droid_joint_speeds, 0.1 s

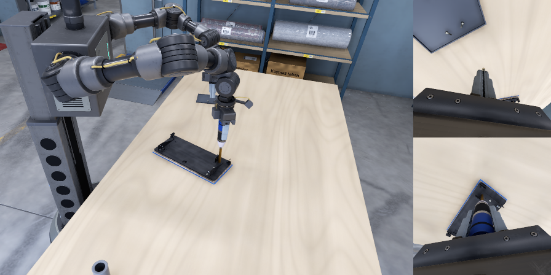R joints 113 20 -124 89 -65 22 -33, 582 -212 925, 0 0 -100, 17 -99 0, 35. L joints 96 36 -112 83 -56 20 4, 597 238 846, 2 -35 -94, 67 -69 27, 2. Torso joints 671. Base. Camera 402 -1123 1575, 11 80 -59, 99 -9 6

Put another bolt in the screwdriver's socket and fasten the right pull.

[0.04, -0.01, 0.01, 0.01, -0.03, 0.03, 0.01, 0.77, 0.03, 0.26, -0.19, 0.47, 0.83, 0.18, -1.09, 1.00, -0.029, 0.000, 0.000, 0.00]
